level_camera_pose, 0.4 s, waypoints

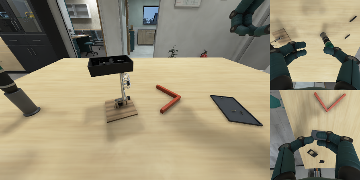R 255 17 229, 1 100 -1, 1 1 100, 6, tips 0 -12 129, 12 11 131, -12 11 131. L -337 11 204, 0 100 0, -100 0 4, 42, tips 0 30 129, 12 -29 131, -12 -29 131. Base. Head 0 35. Camera 274, 0 58 82, 100 0 0
R564504307501600499501501600006t500500500i500500500m500500500 L416503301500600500400500504042t500500500i500500500m500500500 B500500500 E500500

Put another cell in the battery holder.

R564504307502600499501501600006 L393505293500600500402500521042i500501500
